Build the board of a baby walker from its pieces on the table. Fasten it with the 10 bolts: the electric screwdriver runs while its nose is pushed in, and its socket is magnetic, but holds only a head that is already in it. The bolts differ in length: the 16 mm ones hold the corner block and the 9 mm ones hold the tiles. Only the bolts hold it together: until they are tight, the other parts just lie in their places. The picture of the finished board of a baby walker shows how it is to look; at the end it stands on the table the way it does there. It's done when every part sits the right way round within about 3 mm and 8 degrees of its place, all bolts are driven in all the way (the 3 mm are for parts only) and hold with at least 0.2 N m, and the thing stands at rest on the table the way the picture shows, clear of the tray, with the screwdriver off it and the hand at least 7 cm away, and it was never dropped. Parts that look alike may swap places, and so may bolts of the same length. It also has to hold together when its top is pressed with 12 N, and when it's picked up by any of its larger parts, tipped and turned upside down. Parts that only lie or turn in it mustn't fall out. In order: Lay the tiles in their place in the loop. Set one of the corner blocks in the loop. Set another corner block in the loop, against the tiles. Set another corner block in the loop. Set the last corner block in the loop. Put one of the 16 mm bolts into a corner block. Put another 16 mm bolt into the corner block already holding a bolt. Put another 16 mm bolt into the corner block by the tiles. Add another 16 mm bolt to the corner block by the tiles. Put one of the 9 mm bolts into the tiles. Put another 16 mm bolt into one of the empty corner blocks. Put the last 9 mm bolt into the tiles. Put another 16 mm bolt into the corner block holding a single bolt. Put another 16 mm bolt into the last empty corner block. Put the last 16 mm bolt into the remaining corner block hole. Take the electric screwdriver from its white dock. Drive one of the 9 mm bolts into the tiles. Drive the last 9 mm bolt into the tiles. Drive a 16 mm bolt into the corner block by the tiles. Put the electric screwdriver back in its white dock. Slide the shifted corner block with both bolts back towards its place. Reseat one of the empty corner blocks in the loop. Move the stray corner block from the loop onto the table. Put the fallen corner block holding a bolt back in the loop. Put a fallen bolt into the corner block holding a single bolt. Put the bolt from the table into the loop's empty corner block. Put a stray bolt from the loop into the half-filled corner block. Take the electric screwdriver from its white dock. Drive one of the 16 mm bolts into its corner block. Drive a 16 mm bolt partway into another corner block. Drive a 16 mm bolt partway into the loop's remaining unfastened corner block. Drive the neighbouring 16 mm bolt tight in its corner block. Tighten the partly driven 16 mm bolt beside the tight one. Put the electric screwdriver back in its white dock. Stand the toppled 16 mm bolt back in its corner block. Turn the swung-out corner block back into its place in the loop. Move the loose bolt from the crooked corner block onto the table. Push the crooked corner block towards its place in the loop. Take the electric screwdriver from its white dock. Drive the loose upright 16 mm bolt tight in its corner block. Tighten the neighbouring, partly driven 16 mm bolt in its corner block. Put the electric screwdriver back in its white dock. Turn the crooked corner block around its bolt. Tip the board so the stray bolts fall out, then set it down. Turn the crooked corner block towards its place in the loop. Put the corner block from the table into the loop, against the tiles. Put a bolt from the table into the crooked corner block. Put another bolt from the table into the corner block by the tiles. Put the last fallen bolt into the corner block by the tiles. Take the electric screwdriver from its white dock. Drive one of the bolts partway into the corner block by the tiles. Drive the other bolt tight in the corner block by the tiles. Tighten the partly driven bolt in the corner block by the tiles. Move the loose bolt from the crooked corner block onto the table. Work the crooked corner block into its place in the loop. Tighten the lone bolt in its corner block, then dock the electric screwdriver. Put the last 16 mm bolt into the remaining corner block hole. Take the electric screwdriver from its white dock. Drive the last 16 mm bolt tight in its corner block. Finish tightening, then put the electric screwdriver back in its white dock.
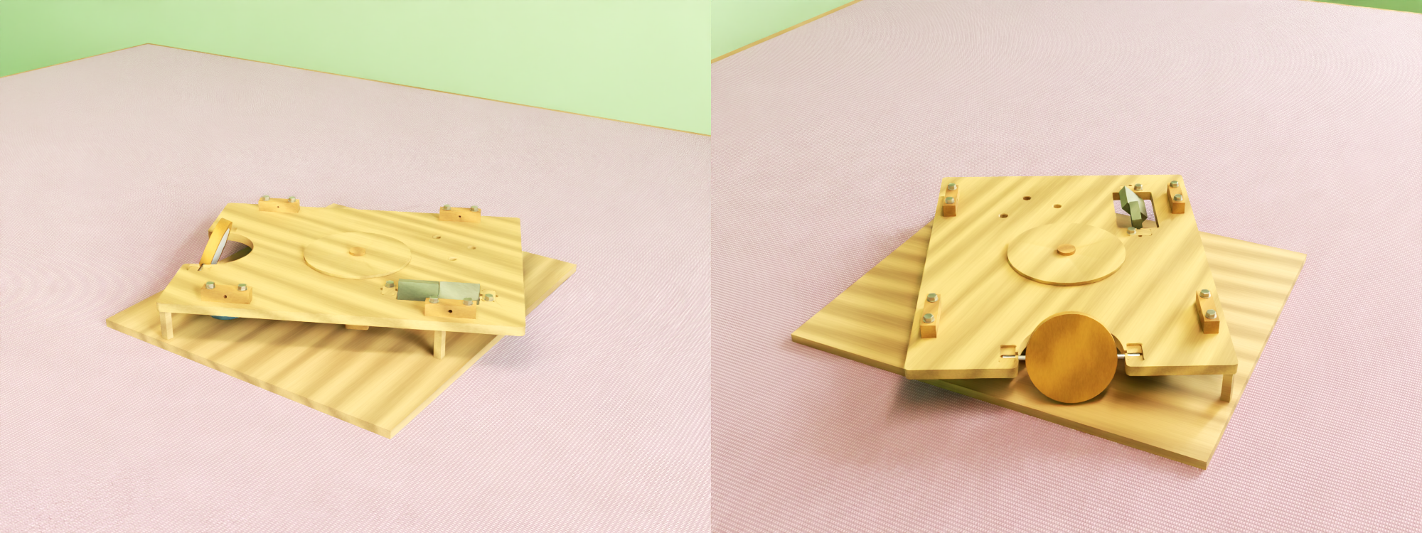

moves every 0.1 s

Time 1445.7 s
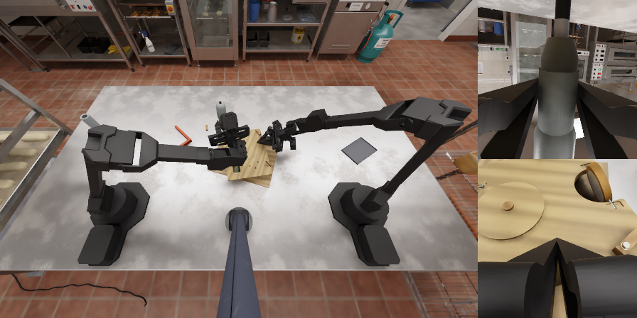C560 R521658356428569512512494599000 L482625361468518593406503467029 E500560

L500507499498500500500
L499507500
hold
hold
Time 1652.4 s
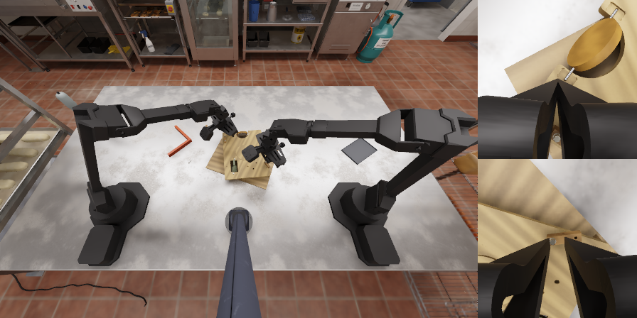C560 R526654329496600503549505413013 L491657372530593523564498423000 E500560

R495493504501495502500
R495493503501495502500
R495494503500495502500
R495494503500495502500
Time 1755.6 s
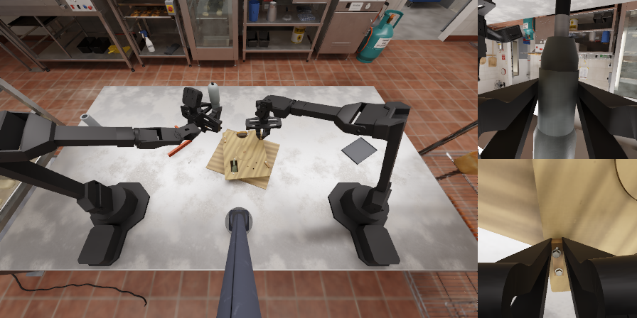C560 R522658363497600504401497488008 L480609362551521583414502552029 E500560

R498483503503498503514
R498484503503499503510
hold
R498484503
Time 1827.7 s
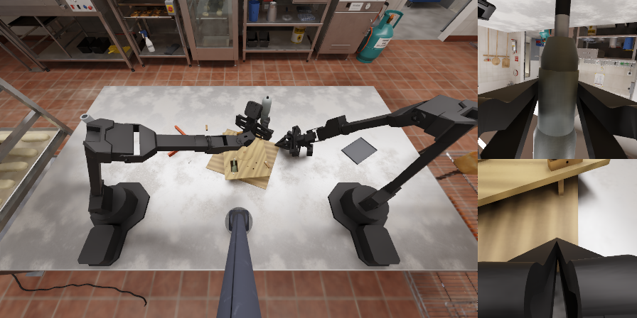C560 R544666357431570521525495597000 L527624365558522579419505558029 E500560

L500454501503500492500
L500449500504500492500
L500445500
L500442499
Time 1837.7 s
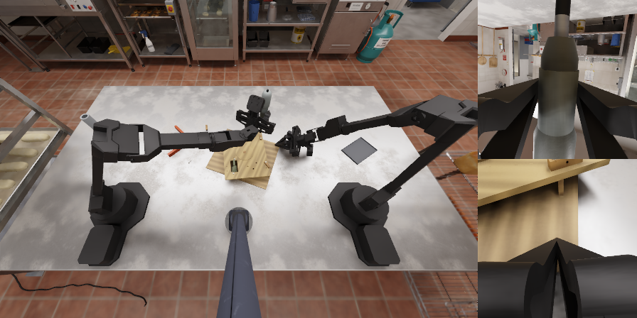C560 R544666357431570521525495597000 L527621370551521584414503551029 E500560

L500494501
L500492501
hold
L500490501
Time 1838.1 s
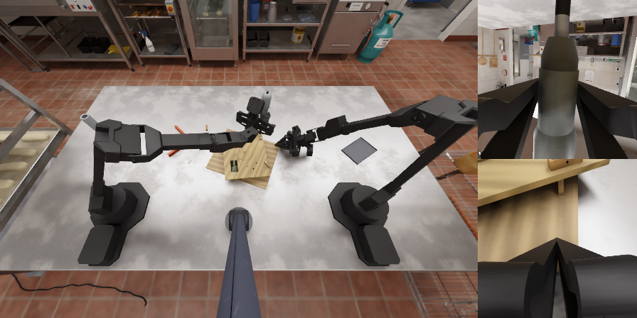C560 R544666357431570521525495597000 L527622370551521584414503552029 E500560

hold
hold
L499488501
L499488501
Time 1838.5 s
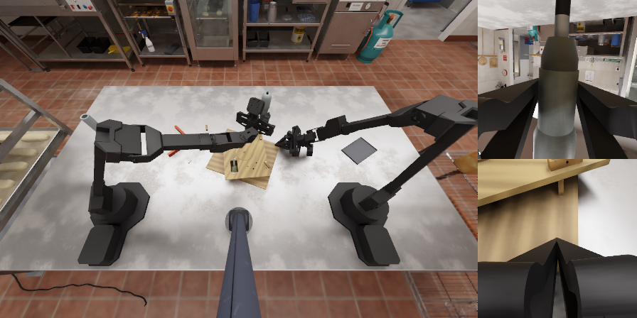C560 R544666357431570521525495597000 L527623370551521584414503552029 E500560

hold
L500488500
hold
hold
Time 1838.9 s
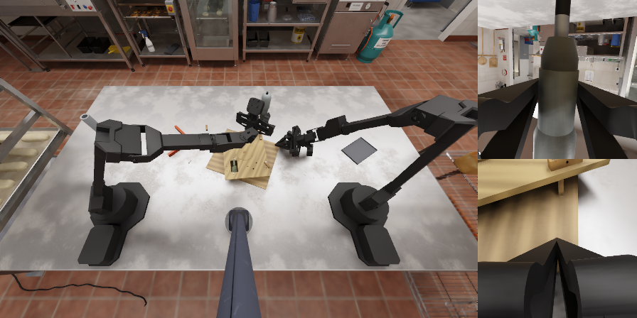C560 R544666357431570521525495597000 L527623370551520584414503551029 E500560

L500488500
hold
hold
hold
hold
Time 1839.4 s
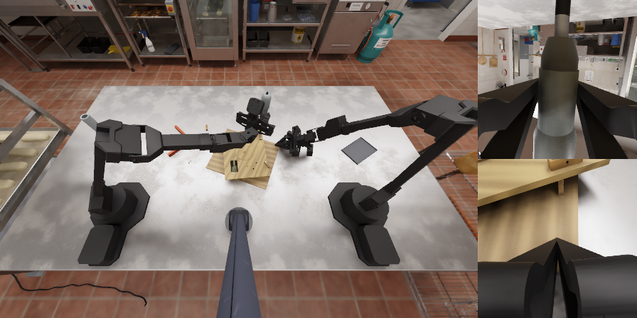C560 R544666357431570521525495597000 L527623370551520584414503551029 E500560

hold
hold
hold
hold
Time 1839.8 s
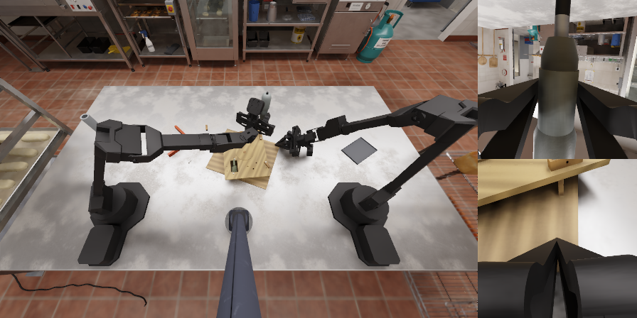C560 R544666357431570521525495597000 L527623370551520584414503551029 E500560

hold
hold
hold
hold
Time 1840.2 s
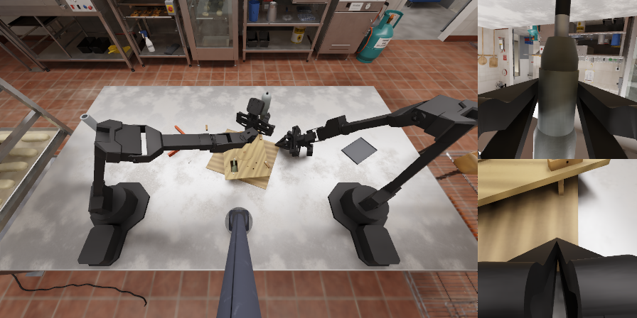C560 R544666357431570521525495597000 L527623370551520584414503551029 E500560

hold
hold
hold
hold
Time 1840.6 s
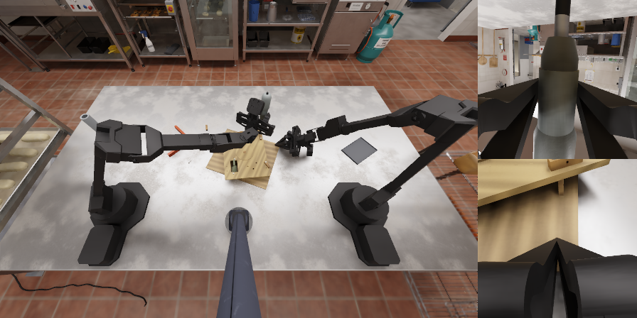C560 R544666357431570521525495597000 L527623370551520584414503551029 E500560

hold
hold
hold
hold
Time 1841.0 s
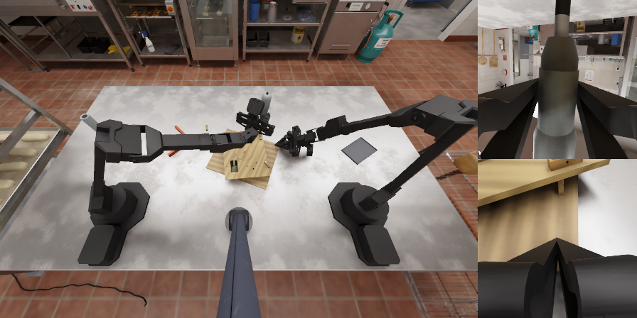C560 R544666357431570521525495597000 L527623370551520584414503552029 E500560

hold
hold
hold
hold
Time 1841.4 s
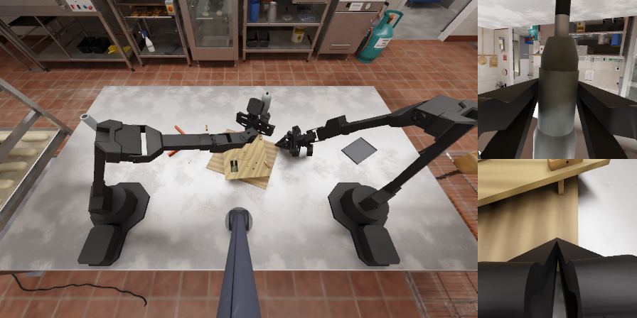C560 R544666357431570521525495597000 L527623370551520584414503552029 E500560

hold
hold
hold
hold
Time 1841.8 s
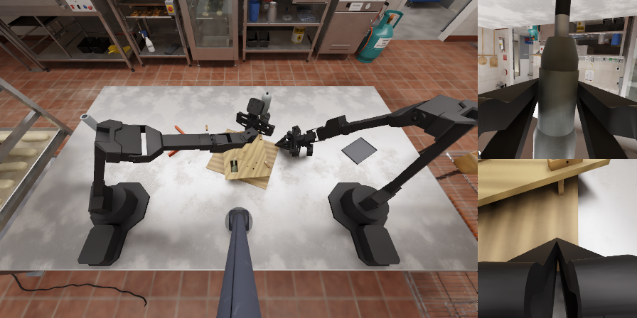C560 R544666357431570521525495597000 L527623370551520584414503552029 E500560

hold
hold
hold
hold
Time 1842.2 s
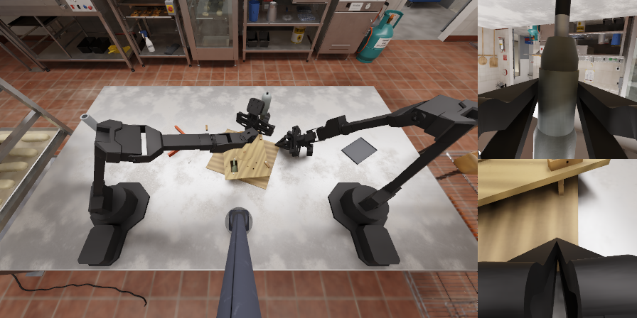C560 R544666357431570521525495597000 L527623370551520584414503552029 E500560

hold
hold
hold
hold
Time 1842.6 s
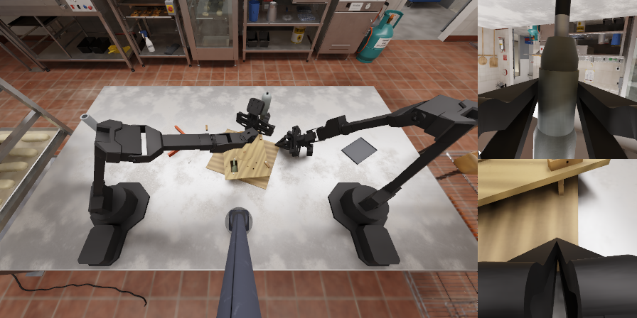C560 R544666357431570521525495597000 L527623370551520584414503552029 E500560

hold
L499489501
L499494501501500499500
L499499501500500500500
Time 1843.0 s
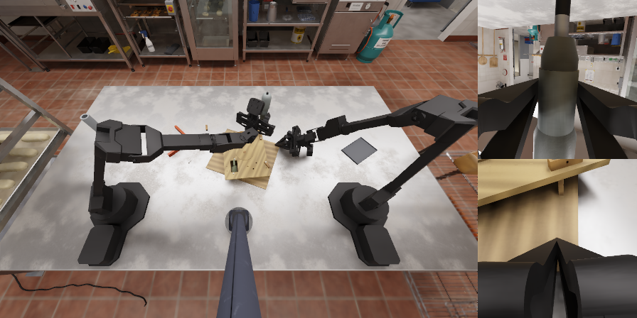C560 R544666357431570521525495597000 L527623370551520584414503552029 E500560

L498503501
L498506500500500501500
L498510500499500502500
L498513500
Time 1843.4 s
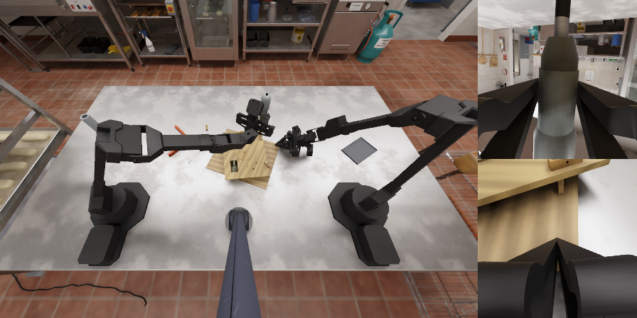C560 R544666357431570521525495597000 L527624370551520584414504552029 E500560

hold
hold
L500508499
L502505499499500501500
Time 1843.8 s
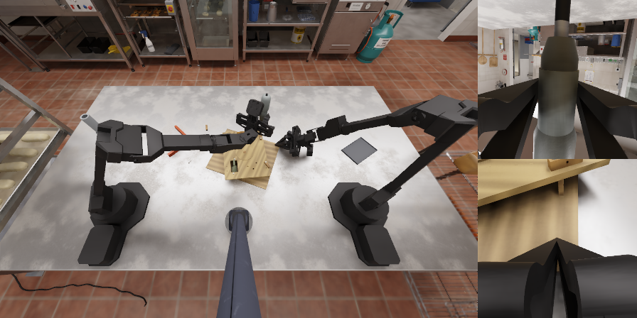C560 R544666357431570521525495597000 L527625370551520584414504551029 E500560

hold
hold
hold
hold
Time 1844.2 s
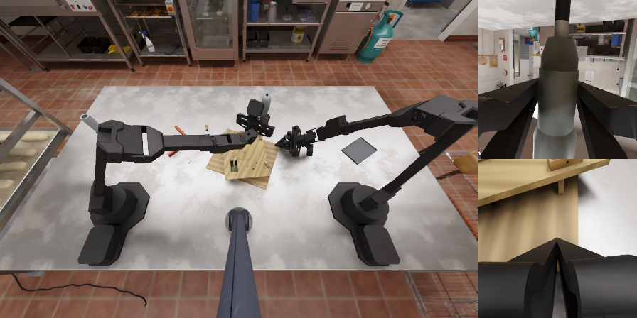C560 R544666357431570521525495597000 L527625370551521584414503552029 E500560

hold
L500505499
hold
hold
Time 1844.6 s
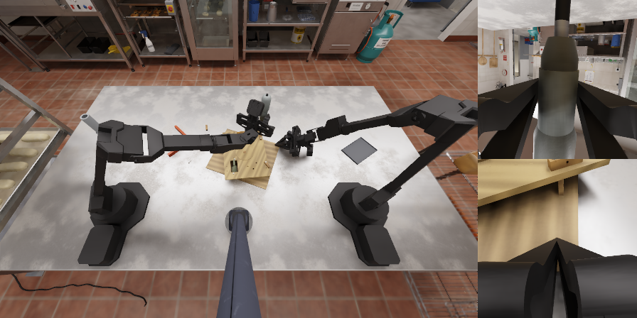C560 R544666357431570521525495597000 L527625370551521584414503551029 E500560

hold
hold
hold
hold
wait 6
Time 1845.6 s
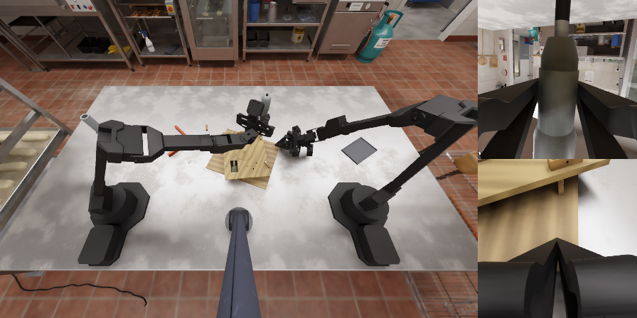C560 R544666357431570521525495597000 L527625370551521584414503552029 E500560

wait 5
L500493499500500498500
L499471499502500495500
L499457500503500493500
L498451500503500492500
L498448501504500492500
